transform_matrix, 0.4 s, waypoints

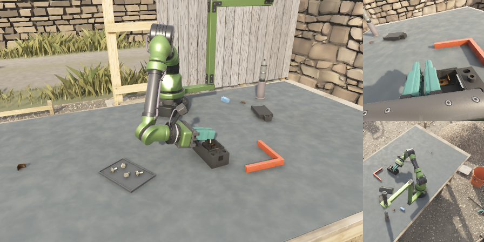R 394 -4 69, -5 97 -23, 100 5 -1, 10. Camera 1104 -386 493, -84 33 -43, 37 93 -1
matrix: -0.004 0.999 -0.047 0.394 0.234 0.047 0.971 -0.004 0.972 -0.008 -0.234 0.069; gripper: 0.010

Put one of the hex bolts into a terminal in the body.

matrix: -0.004 0.999 -0.046 0.394 0.237 0.046 0.971 -0.004 0.972 -0.007 -0.236 0.063; gripper: 0.000
